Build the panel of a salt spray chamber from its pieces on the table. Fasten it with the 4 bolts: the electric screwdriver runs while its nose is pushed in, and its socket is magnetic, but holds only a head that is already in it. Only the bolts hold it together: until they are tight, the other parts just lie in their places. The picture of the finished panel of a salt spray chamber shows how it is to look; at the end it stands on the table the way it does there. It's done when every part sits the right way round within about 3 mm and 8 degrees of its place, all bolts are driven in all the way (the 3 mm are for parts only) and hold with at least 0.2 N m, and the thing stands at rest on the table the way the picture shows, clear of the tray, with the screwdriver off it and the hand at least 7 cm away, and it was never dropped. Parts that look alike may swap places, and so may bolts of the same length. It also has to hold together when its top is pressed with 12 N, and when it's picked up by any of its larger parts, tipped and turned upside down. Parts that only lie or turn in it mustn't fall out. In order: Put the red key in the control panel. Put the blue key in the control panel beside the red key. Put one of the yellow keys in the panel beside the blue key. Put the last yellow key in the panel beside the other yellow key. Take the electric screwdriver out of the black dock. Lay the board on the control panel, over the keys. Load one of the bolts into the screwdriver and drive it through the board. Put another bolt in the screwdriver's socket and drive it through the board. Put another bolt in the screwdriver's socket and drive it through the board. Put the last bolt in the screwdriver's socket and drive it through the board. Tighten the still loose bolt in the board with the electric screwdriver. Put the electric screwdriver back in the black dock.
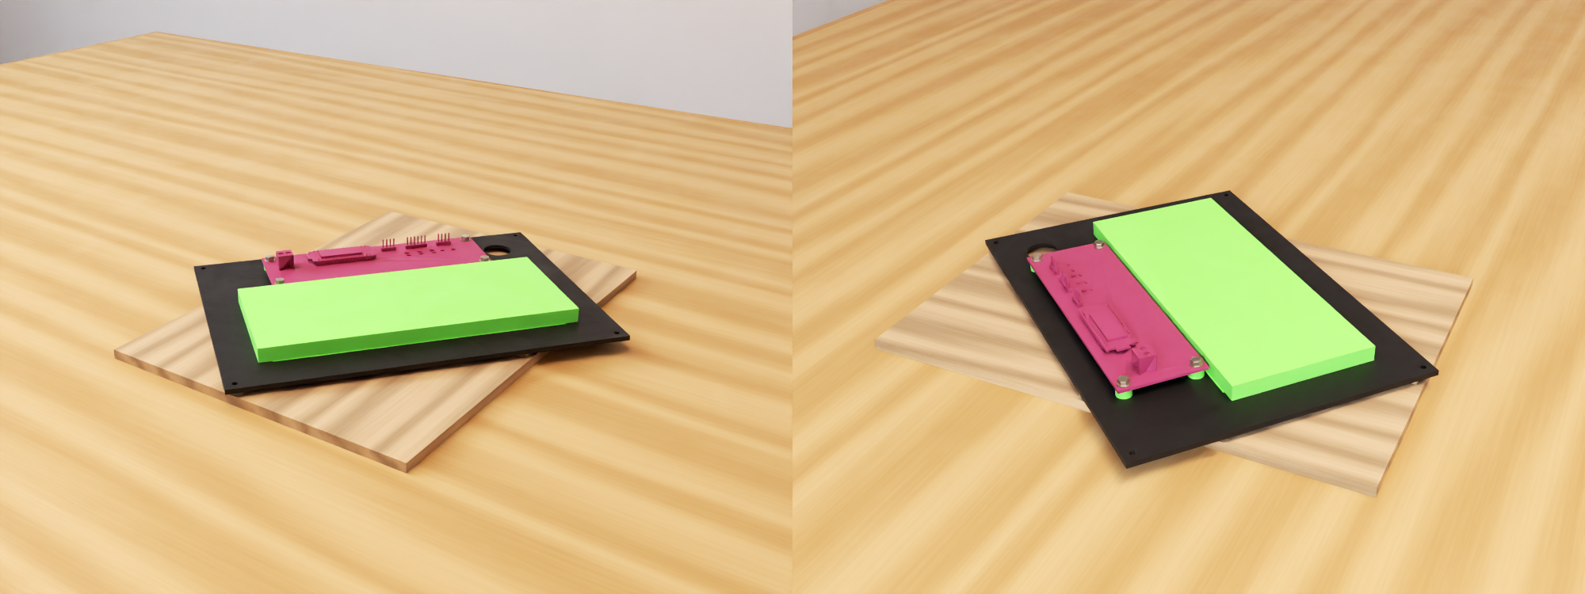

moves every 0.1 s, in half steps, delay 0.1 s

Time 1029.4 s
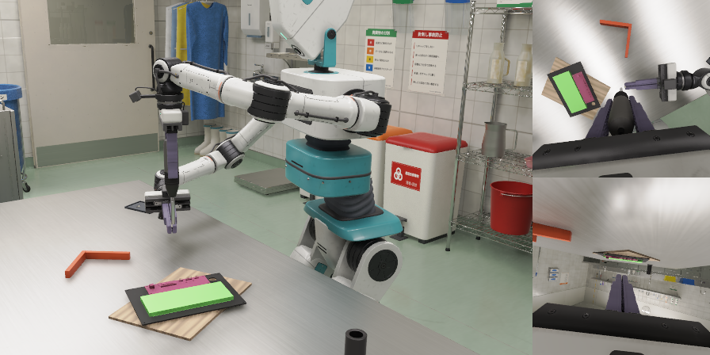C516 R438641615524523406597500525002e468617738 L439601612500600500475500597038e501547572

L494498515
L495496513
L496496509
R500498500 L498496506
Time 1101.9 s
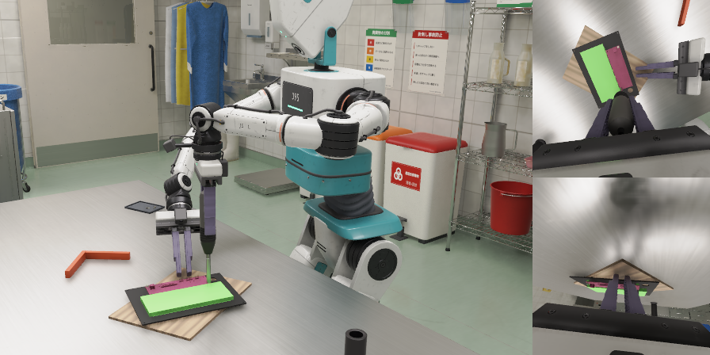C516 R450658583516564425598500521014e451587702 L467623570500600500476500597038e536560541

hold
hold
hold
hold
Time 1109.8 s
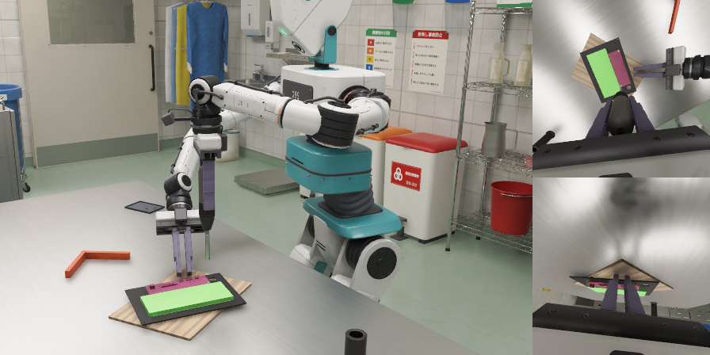C516 R450658583516564425598499521014e451586702 L466604570500600501476499597038e535552542

R500498506 L501438498
R501490513 L500462500
R495470522 L498478499
R491452533500500500503 L500490500
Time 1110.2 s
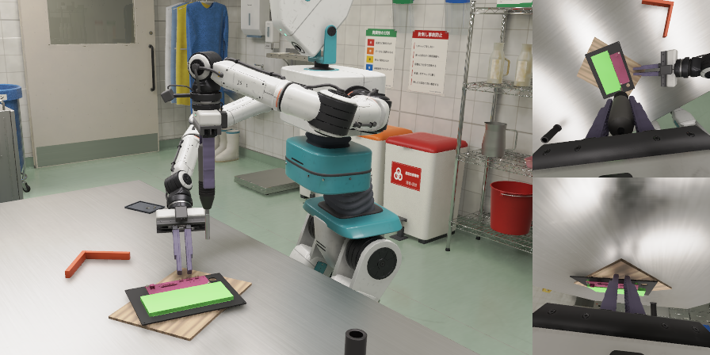C516 R450655586516564425598500521014e449583705 L466594570500600500476500597038e534548543

R491438544503500499500
R492428551508502497500
R492422551512504496500
R490418546517506496503
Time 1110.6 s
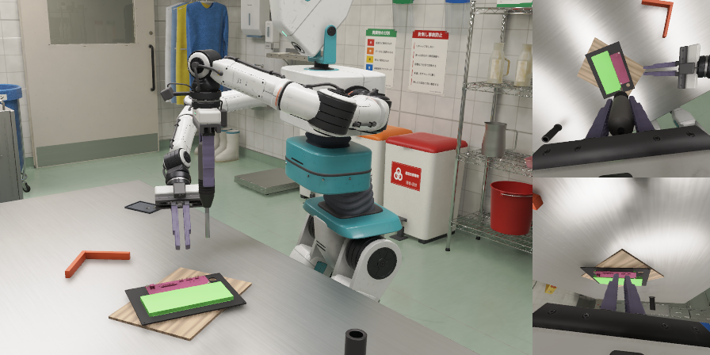C516 R448640596515568428598497519017e444567715 L466594570500600501476500597038e534548543

R481440557520508493495
R472478579522510494500
R466504594521510496500
R463508595519510495500e502476555
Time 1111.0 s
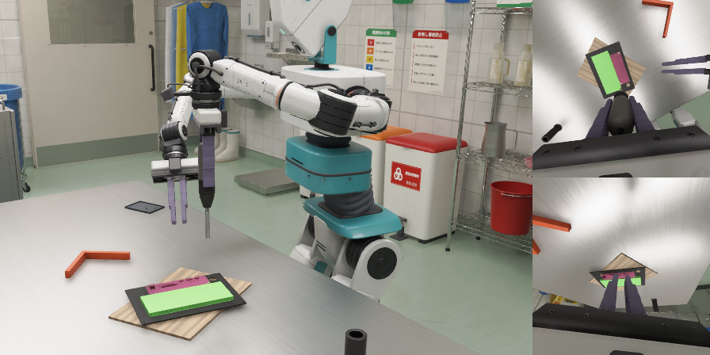C516 R442633612513577438599492510012e443555725 L466594570500600501476499597038e534548543

R462510595519510495500 Le499498502
R463512595521508496500
R465512598521510496500
R465512598520510498500
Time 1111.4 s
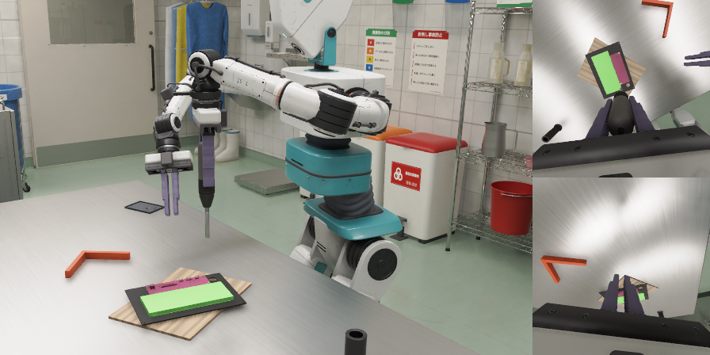C516 R434635634511585449599487501012e444552736 L466594570500600500476500597038e534548543

R465512598520510498500e511482543
R465512596520512498500
R463510595520512499500
R463510597520512499500
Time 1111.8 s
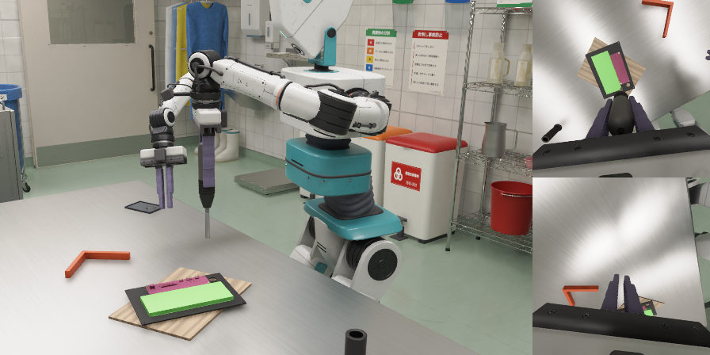C516 R426638655508592461599487490012e446549746 L466594570500600501476499597038e534548543

R463510597520512499500e512488533
R463510595520512499500
R465510596520512499500
R464510600519512501500e513492527
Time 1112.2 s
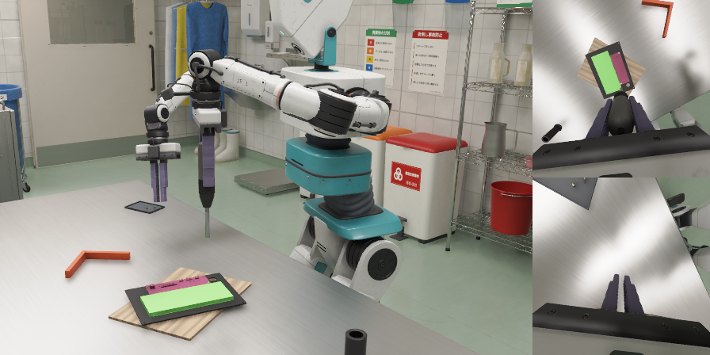C516 R418640677506596474597488479012e449547754 L466594570500600500476500597038e534548543

R462508599519512501500
R465508598521512502500
R465508596521512502500e511510526
R465508598518514503500
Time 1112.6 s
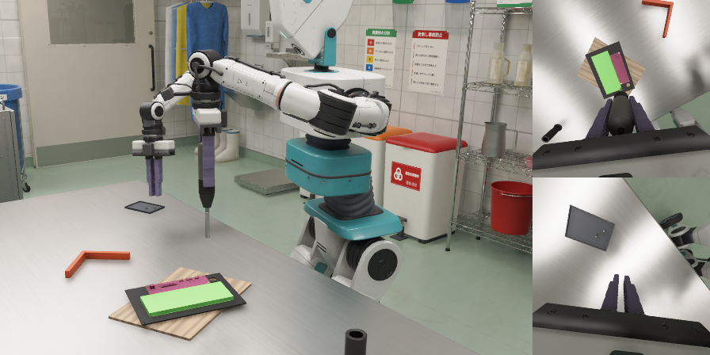C516 R409642699503599488595493469012e452547760 L466594570500600501476499597038e534548543

R465510598518512503500e512520529
R463510595516510502500
R471526577512508503500
R482544549
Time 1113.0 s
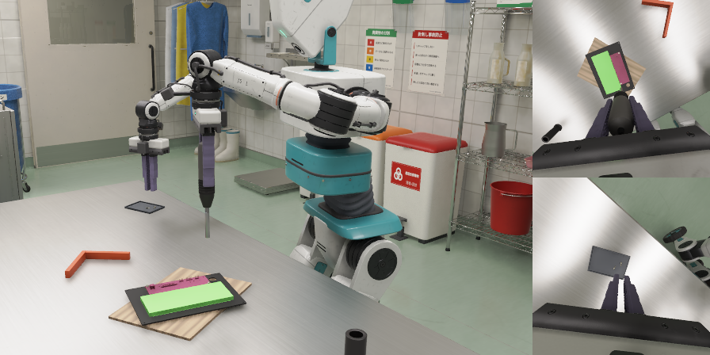C516 R402645719501600499592499461012e455551766 L466594570500600500476500597038e534548543

R492546525
R498536510
R500520500
R501508498
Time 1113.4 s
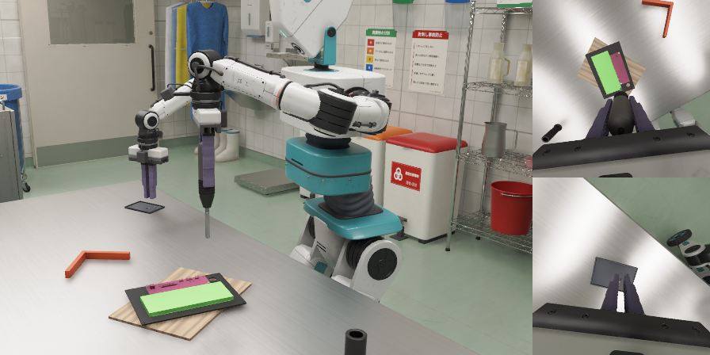C516 R401653722501600499592499460012e454555765 L466594570500600500476500597038e534548543

hold
hold
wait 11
R500500500500502500500
R499504497500506500500
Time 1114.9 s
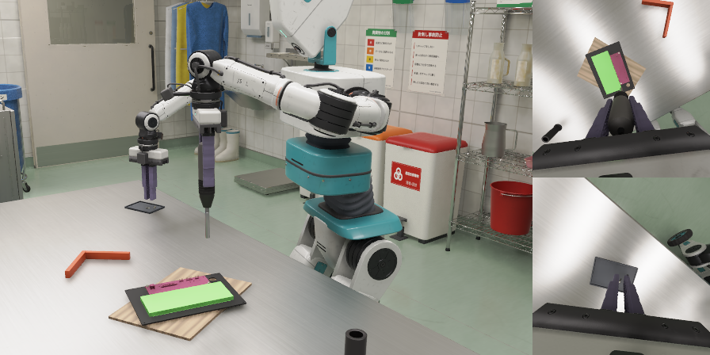C516 R401653722500600499592500460012e454555765 L466594570500600500476500597038e534548543

R497508492500512500500
R494510489500518500500
R491512485500520500500
R490518481500518500500
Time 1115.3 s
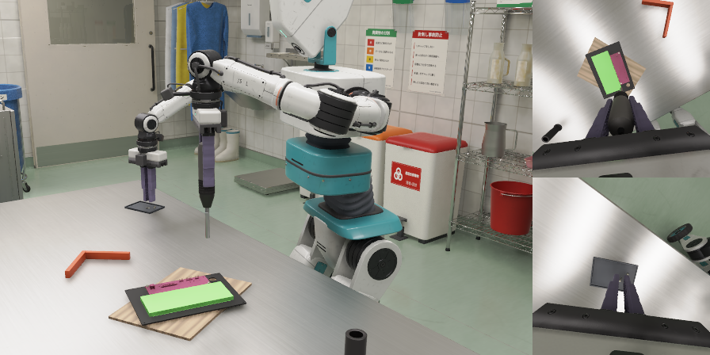C516 R400655720500600500587499451012e452556762 L466594570500600500476500597038e534548543

R492522482500514500500
R496522490
R497518497
R499514502
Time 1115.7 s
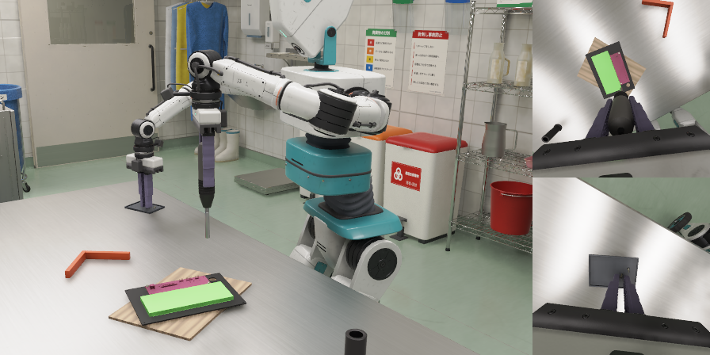C516 R399660717501600500583499444012e450558759 L466594570500600500476500597038e534548543

R499508502
R500506500e498496495
R500506500500500500496
hold
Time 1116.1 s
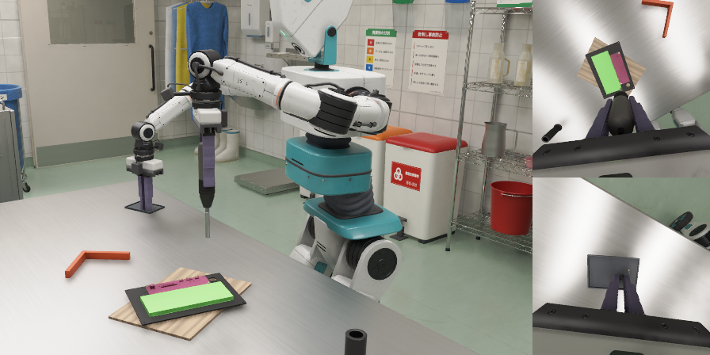C516 R398661717501600500583499444012e450558758 L466594570500600500476499597038e534547543

hold
hold
R502506501500500500497
hold
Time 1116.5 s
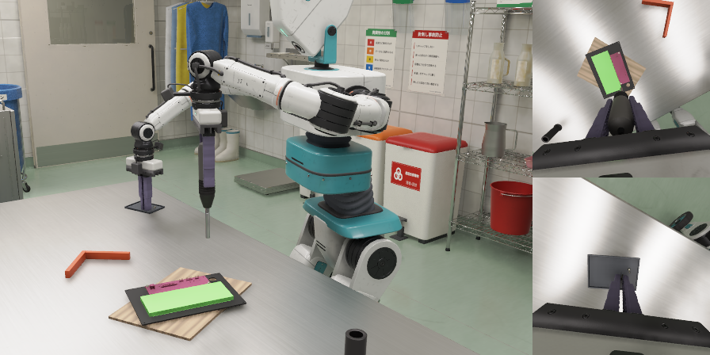C516 R398661717501600500583499444006e450558758 L466594570500600500476500597038e534548543

hold
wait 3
R500504500500496500500
R500502500500494500500
R499500502500488500500
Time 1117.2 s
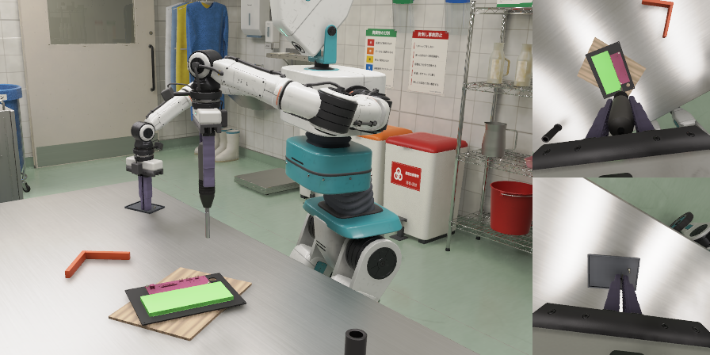C516 R398661717501600500584499445006e450558758 L466594570500600500476500597038e534548543

R499494502500482500500
R497492503500478500500
R491492505500472500500
R491500507500472500500
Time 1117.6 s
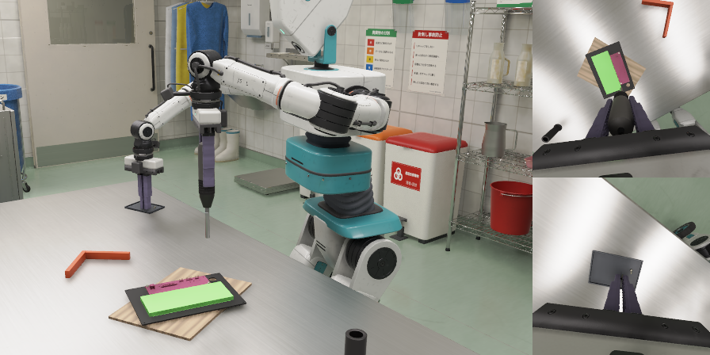C516 R397660718501600500592500461006e450558758 L466594570500600500476500597038e534547543

R496506505500476500500
R497508503500482500500
R498506499500488500506
R501504498500492500500
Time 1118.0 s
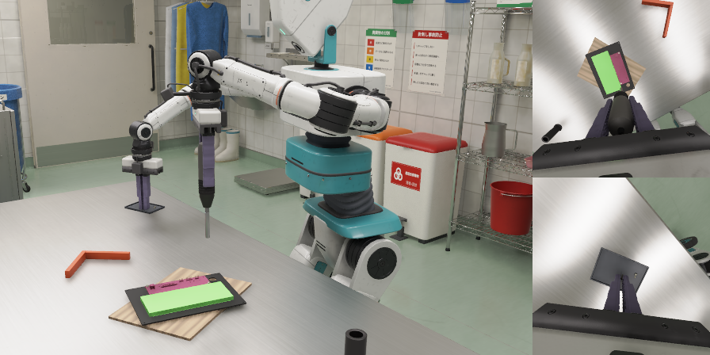C516 R396661718501600500597499474006e450559758 L466594570500600500476500597038e534547543

hold
hold
hold
R502502501
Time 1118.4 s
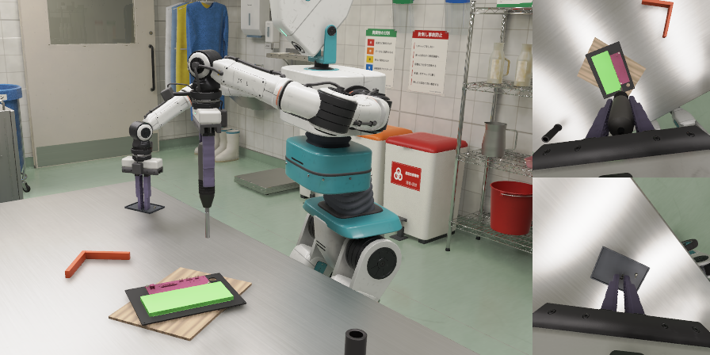C516 R396661718500600500597500476012e450559758 L466594570500600500476500597038e534547543

hold
R502496501500504500500
R502488501500510500500
R503478508500516500500
R509468521500524500500
R511472526500524500500
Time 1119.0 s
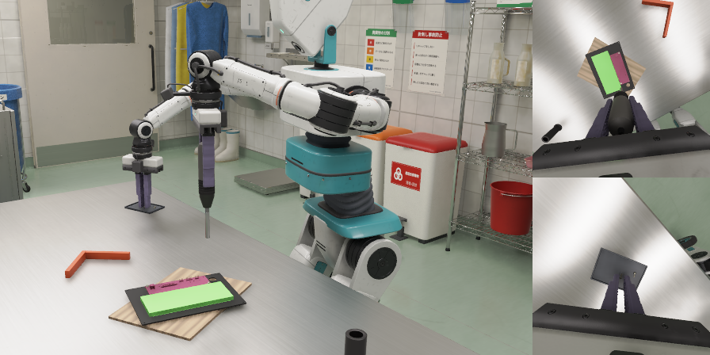C516 R397658719501600500594500467012e452557761 L466594570500600501476500597038e534547543

R511482522498518499500e511484520
R506492513500510500500
R502498505500504500500
hold
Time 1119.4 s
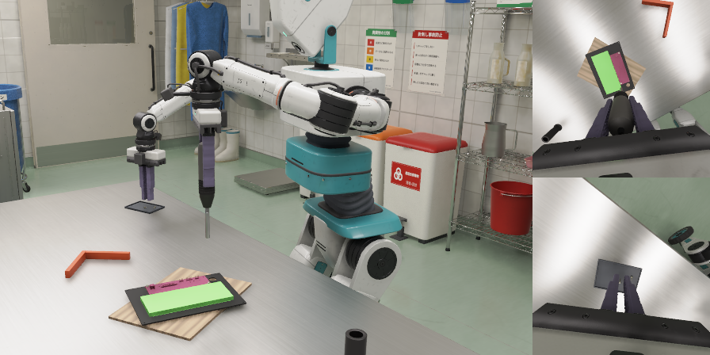C516 R399654723500600500590500456012e453555764 L466594570500600500476500597038e534548543

R500500500
hold
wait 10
R500500500500500500497
R500504500
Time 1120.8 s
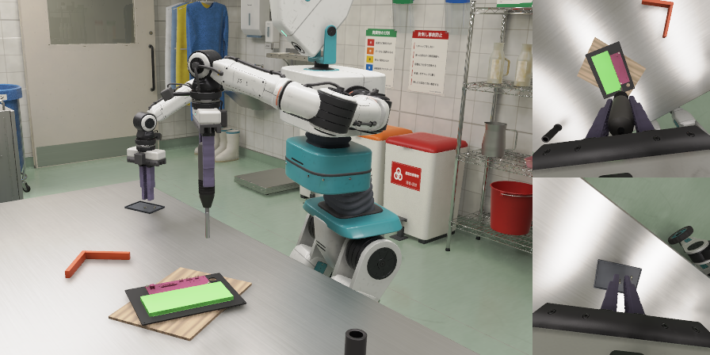C516 R399654723501600500590499456012e453555764 L466594570500600500476500597038e534548543

R500508500500498500506
R498514499
R496520498
R496522498
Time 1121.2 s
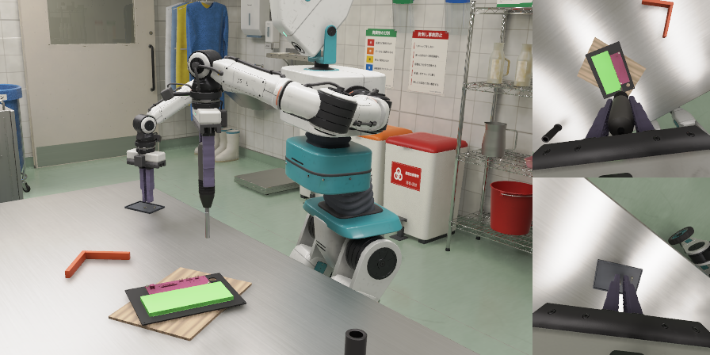C516 R398657723501600500590499457008e452556763 L466594570500600500476500597038e534548543

R496518498
R500514500500498500500
R499510502
R499508502
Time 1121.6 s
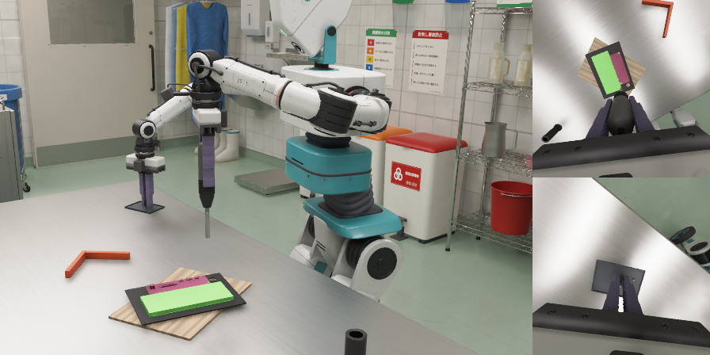C516 R398661723501600500590499457008e452558762 L466594570500600500476500597038e534548543

R500506500
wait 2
R501504498500500500503
R501504498500500500503
R501504498500500500503
R501504498500500500503
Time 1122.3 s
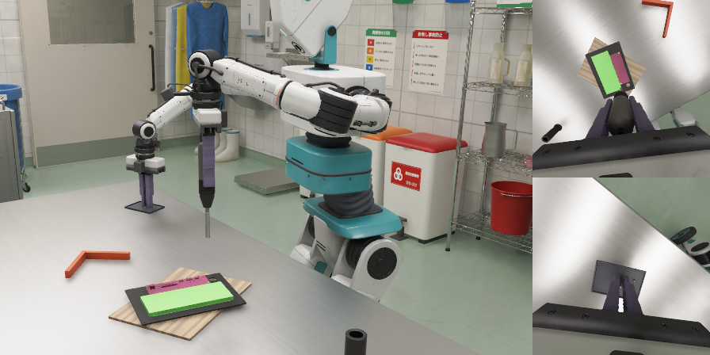C516 R398661723501600500590499457008e452558761 L466594570500600500476500597038e534548543

R502504501500500500496
hold
R499504502
hold
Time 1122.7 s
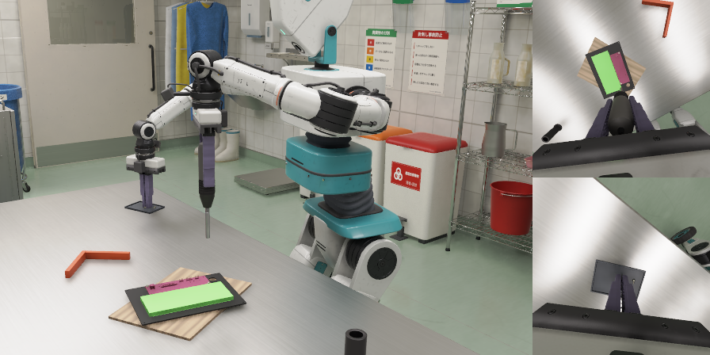C516 R398661723501600500590499457003e452558761 L466594570500600500476500597038e534548543

hold
hold
hold
hold
R499504502500500500495
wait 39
R502502501
R502496501
R502488501
